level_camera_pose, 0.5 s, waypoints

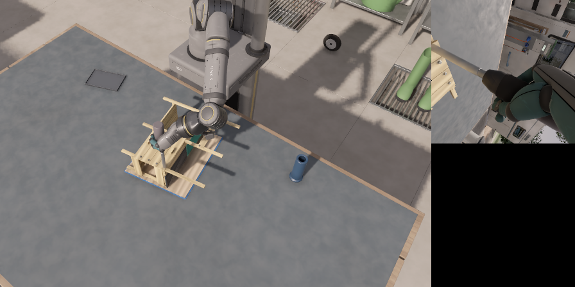R -173 895 676, -63 53 57, -60 13 -79, 0, tips 13 40 103, 15 47 103, 5 28 98. Base. Camera 1138, 1 81 59, 100 -1 0
R457724419437553557440513421000t500500500i500500500m500500500 B500500500

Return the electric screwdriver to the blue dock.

R457724419437552557439513421000t507516493i501487495m500499499
